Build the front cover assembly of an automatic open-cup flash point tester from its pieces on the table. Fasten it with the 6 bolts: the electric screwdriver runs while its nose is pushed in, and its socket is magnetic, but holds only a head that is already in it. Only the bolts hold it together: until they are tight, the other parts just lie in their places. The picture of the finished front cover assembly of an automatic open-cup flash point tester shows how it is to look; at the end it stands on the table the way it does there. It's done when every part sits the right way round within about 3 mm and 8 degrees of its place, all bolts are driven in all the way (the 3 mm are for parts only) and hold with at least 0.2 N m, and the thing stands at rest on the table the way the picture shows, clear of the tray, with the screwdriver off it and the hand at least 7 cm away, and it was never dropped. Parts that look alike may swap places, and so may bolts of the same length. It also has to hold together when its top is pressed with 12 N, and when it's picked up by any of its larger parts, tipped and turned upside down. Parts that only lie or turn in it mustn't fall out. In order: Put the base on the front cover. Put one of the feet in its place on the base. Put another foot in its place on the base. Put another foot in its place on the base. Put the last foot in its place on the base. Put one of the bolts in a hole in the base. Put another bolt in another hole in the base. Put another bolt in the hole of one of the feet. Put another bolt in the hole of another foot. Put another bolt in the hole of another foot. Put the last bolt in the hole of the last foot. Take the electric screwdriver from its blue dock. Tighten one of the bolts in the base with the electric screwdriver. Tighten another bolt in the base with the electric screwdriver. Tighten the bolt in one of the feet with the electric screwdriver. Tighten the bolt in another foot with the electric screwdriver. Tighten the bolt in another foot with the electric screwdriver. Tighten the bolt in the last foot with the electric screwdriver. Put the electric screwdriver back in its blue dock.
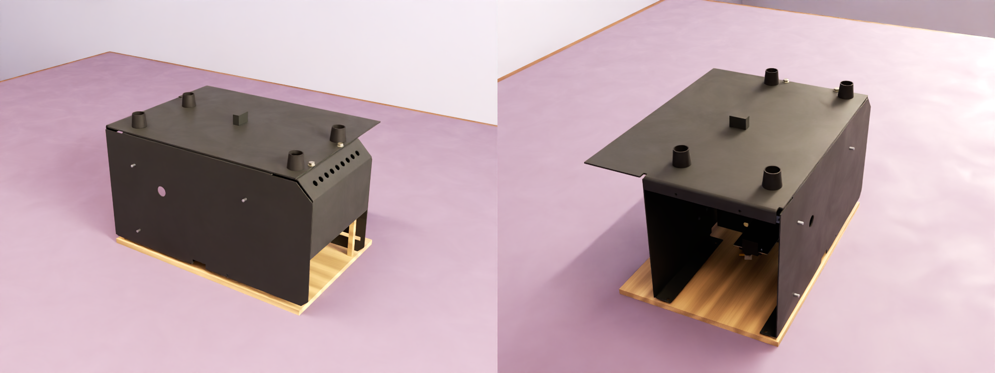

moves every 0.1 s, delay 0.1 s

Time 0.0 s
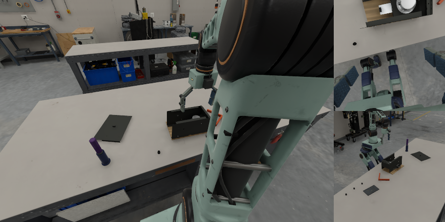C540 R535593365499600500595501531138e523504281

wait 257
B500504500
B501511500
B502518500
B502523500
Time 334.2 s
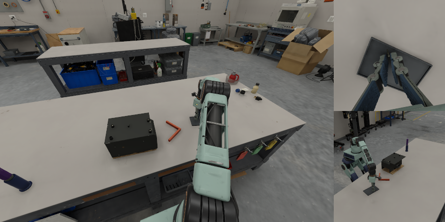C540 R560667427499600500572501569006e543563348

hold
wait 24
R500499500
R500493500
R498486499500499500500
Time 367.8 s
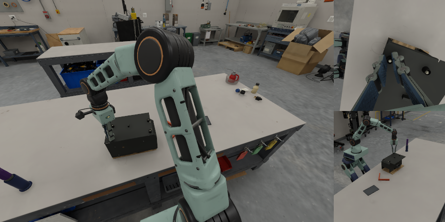C540 R427628352495600493426501568014e498520313

R498501500
R498500501
R498500501
hold
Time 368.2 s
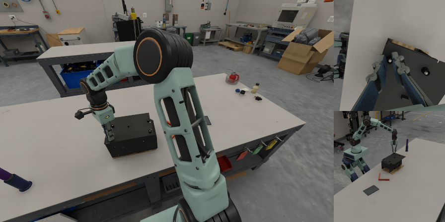C540 R426628352495600493426501568014e497521314

R500500499
R501500499
R501501500
hold
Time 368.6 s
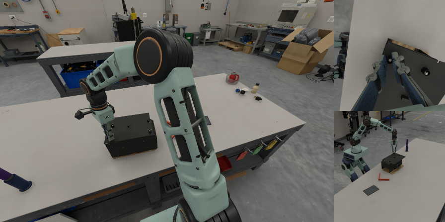C540 R426628352495600493426500568014e497521314

R500501502
hold
hold
R500501500
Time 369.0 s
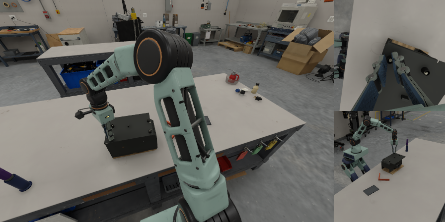C540 R426628353495600493426501568014e497521314

hold
hold
hold
hold
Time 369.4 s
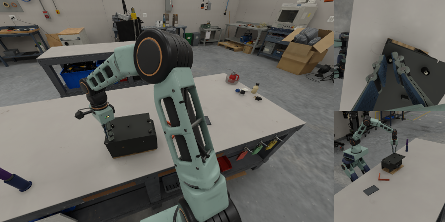C540 R426628353495600493426501568014e497521314

hold
hold
hold
hold
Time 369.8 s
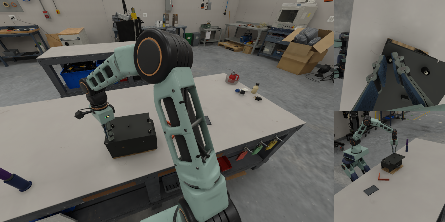C540 R426628353495600493426501568014e497521314

hold
hold
hold
hold
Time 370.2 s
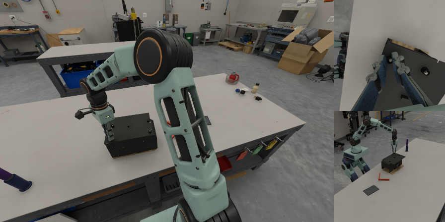C540 R426628353495600493426501568014e497521314

R499502500
hold
hold
hold
hold
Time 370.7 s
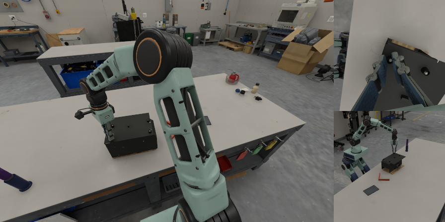C540 R426628353495600493426501568014e497521314

hold
hold
hold
hold
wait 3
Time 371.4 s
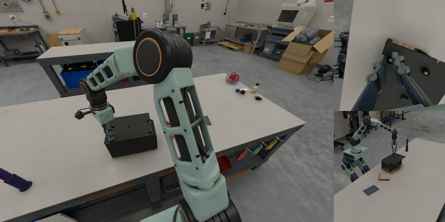C540 R426628353495600493426501568014e497521314

R499502500501500501500
hold
hold
hold
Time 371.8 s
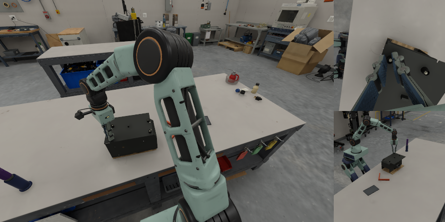C540 R426628353494600494426500568014e497520314

hold
hold
hold
hold
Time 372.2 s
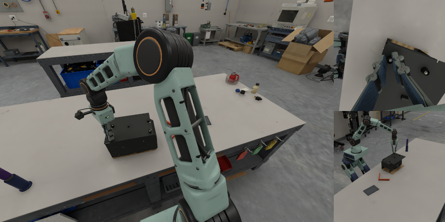C540 R426628353494600494426500568014e497521314

hold
R499502500500500500514
R499502500500500500510
hold
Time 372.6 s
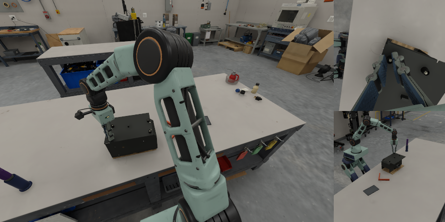C540 R426628353494600494426500568015e497521314

hold
hold
R499498500
R499497500
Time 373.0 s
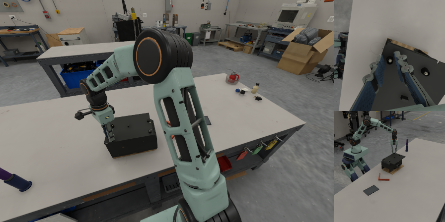C540 R426628352494600494426500568024e497521314

R499494500
R500492499
R501493499
hold
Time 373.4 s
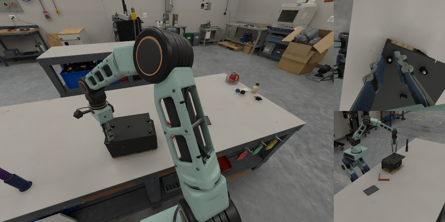C540 R426625352494600494426500568024e498520312

hold
hold
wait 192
R500502500
R501505500
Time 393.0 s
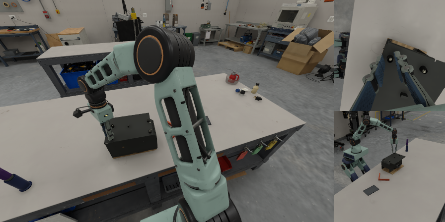C540 R426625352494600494426500568024e498520312

R501506500
R500506500
R499504500
R500502500
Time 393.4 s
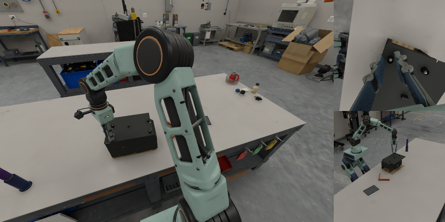C540 R426627352494600494426500568024e497520313

hold
hold
hold
hold
R500500500500500500476
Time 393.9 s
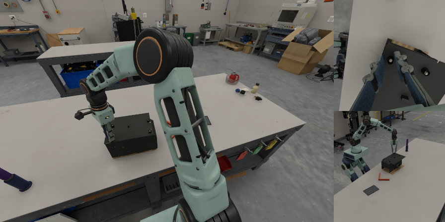C540 R426628352494600494426500568024e497520313

hold
hold
hold
hold
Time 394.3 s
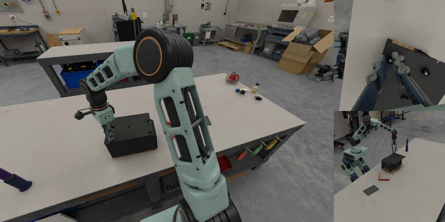C540 R426628352494600494426500568014e497520313

hold
hold
hold
hold
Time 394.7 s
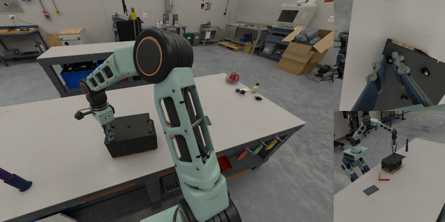C540 R426628352494600494426500568014e497520313

hold
hold
hold
hold
hold
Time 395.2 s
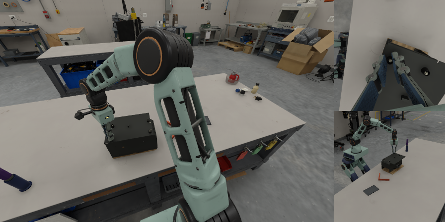C540 R426628352494600494426500568014e497520313

hold
R500499500
hold
R500499501
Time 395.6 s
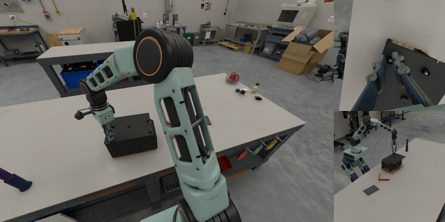C540 R426628352494600494426500568014e497520313

hold
R499500500
R498500500
R498501500500500499500
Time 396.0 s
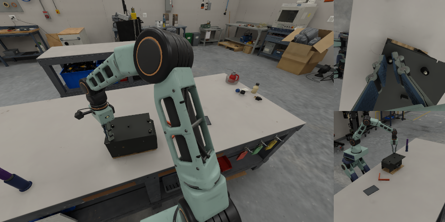C540 R426627352494600494426500568014e497520313

R499501500
hold
hold
hold
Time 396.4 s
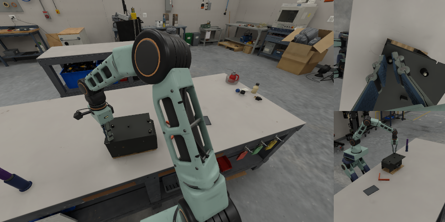C540 R425628352495600494426501568014e496521314

hold
hold
hold
hold
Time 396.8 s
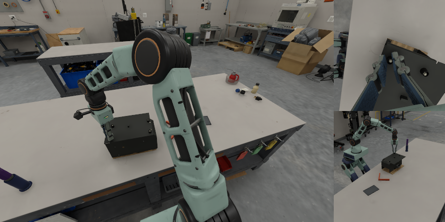C540 R425628352495600494426501568014e496521314

hold
hold
hold
hold
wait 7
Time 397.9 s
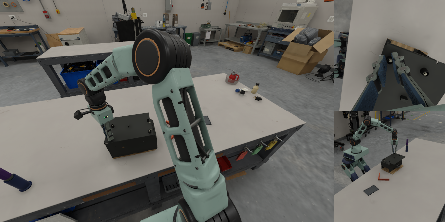C540 R425628352495600494426501568014e496521314

hold
hold
hold
hold
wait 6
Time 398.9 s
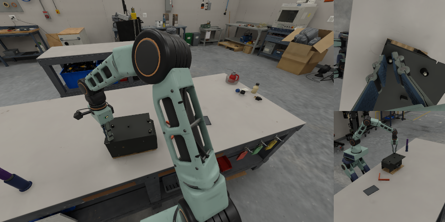C540 R425628352495600494426501568014e496521314

hold
hold
hold
hold
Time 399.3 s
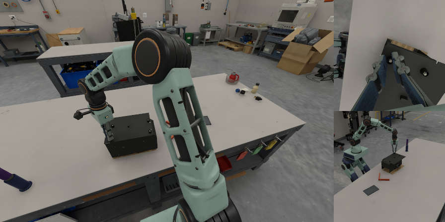C540 R425628352495600494426501568014e496521314

hold
hold
hold
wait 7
R501499499
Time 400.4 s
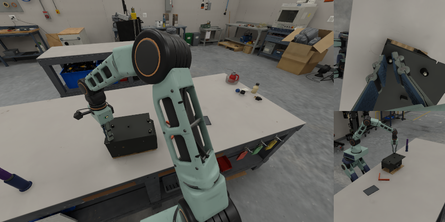C540 R425628352495600494426501568014e496521314

hold
R501500499
hold
hold
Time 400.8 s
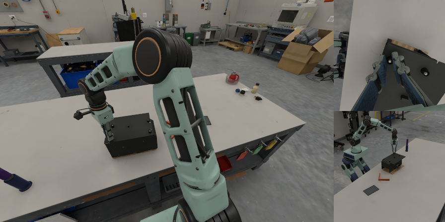C540 R426628352495600494426500568014e497521313

hold
hold
hold
hold
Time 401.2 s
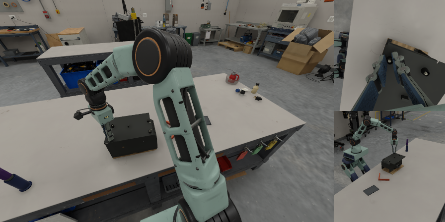C540 R426628352495600494426500568014e497521313

hold
hold
hold
hold
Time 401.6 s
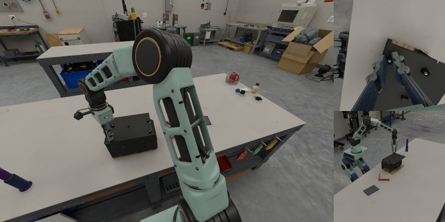C540 R426628352495600494426501568014e497521313

hold
hold
hold
hold
hold
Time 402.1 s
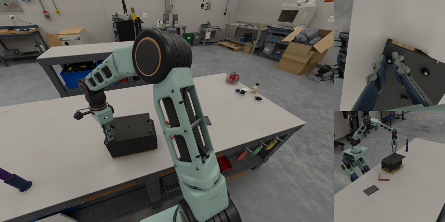C540 R426628352495600494426501568014e497521313

hold
hold
hold
hold
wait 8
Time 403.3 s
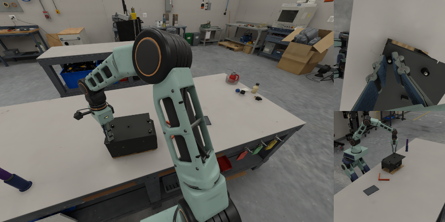C540 R426628352495600494426501568014e497521313

hold
hold
hold
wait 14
R500501500
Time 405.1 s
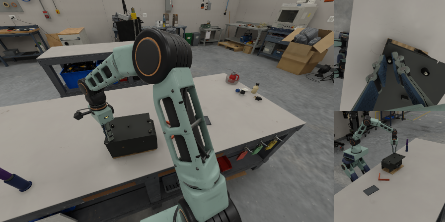C540 R426628352495600494426501568014e497521313

hold
hold
hold
hold
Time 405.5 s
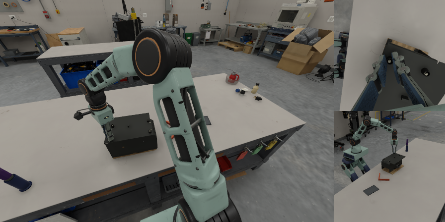C540 R426628352495600494426501568014e497521313

hold
hold
hold
hold
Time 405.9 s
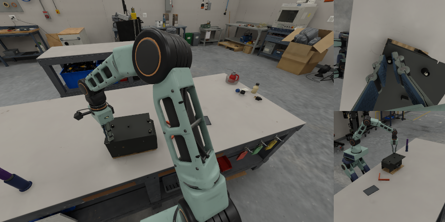C540 R426628352495600494426500568014e497521313

hold
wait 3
R499500500500500500514
R499500500500500500510
hold
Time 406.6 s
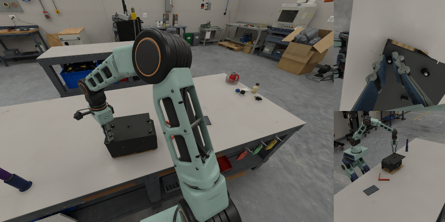C540 R425628352495600494426501568025e497521313

hold
hold
hold
hold
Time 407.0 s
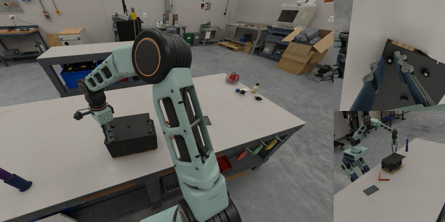C540 R425628352495600494426501568024e497521313

R500499500
R500498501
R500494501
R500492500
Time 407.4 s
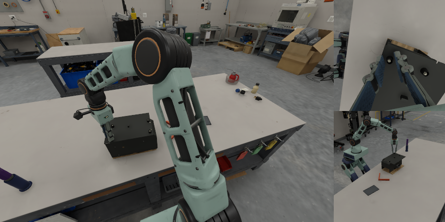C540 R426627352495600494426501568024e497521313

R500494500
hold
hold
hold
hold
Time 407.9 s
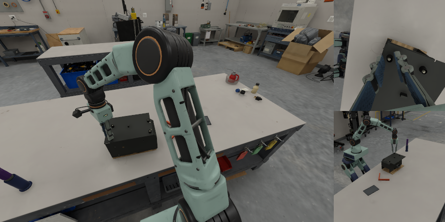C540 R425625352495600494426501568024e497520313

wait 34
R500498500
R500491500500499500500
R502487503501495500500
R509491510501487500500
R515497517501479500503
